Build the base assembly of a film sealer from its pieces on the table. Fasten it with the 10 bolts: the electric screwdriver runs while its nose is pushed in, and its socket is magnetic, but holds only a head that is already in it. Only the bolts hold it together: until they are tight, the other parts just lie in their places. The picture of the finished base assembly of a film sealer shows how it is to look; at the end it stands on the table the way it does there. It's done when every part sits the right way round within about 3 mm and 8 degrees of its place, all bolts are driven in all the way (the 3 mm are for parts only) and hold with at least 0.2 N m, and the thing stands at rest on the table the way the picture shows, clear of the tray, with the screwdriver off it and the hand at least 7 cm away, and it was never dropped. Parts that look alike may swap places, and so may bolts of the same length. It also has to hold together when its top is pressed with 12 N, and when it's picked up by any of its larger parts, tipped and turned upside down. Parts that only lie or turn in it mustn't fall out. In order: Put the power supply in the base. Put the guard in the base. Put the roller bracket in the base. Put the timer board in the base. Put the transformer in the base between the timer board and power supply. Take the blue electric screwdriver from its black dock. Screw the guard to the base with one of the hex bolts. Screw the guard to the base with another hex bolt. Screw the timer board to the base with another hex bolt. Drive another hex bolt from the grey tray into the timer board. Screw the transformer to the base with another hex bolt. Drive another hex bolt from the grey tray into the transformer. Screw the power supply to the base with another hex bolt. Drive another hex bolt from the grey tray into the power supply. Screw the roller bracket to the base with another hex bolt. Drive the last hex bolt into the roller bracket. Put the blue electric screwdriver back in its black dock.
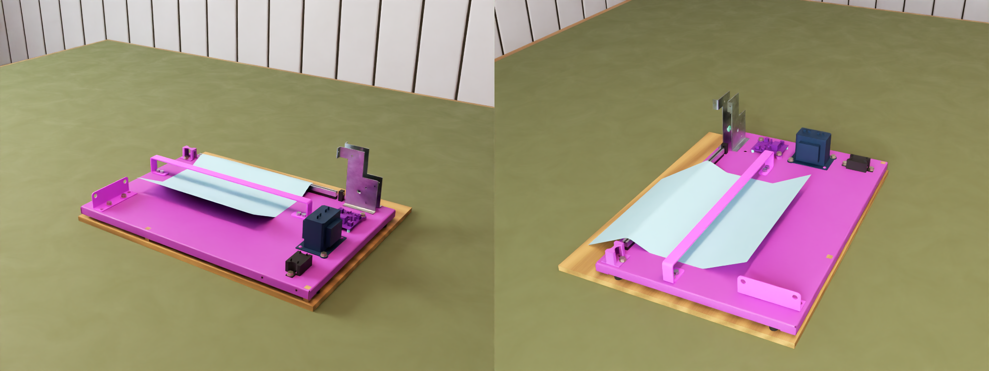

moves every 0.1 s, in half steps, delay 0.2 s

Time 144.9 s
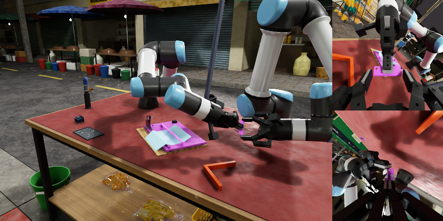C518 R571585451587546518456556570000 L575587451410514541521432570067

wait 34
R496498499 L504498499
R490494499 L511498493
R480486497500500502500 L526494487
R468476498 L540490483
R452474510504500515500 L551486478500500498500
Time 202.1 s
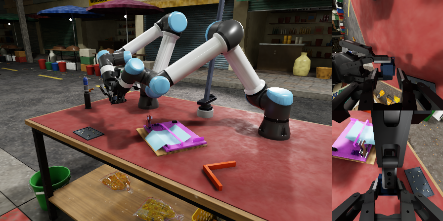C518 R431586550532574441417492444036 L433584547454566559532575441042

hold
L500500500
L500500500500500500460
L500500500500500500460
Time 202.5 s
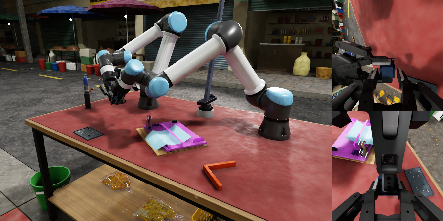C518 R431586550532574441417492445036 L433585547453566559532575441042

L500500500500500500490
L500500500500500500490
L500500500500500500490
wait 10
R500500500500500500514
R500500500500500500509
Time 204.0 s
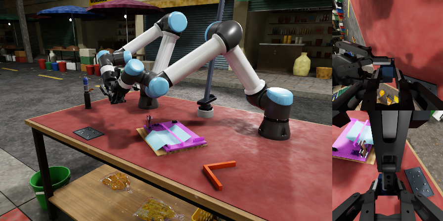C518 R431586550532574441417492445036 L433585547453566559532575441032

hold
hold
hold
hold
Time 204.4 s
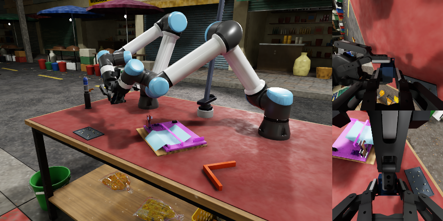C518 R431586550532574441417492445046 L433585547453566559532575441032

hold
L500500500
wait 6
R498494504
R495486509
R490472519
R486460528502500500500
R485450538513494506500 L502496496
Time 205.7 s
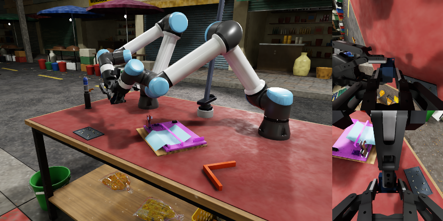C518 R430584552532574441417491445046 L433585547453566559532575441032

R488444545526486513500 L505490493
R497444556538482521500 L512476485
R508450566545480526500 L521462480
R517460571547480530500 L539452477493500493500
